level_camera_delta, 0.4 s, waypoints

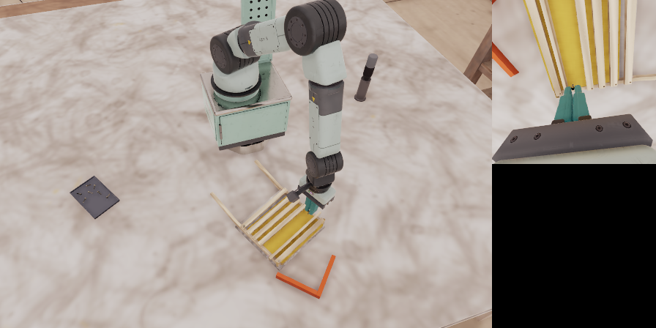R 198 935 575, 0 100 0, -68 0 74, 6. Camera 1010, 0 78 62, 100 0 0

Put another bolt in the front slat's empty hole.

R510501498500500500499
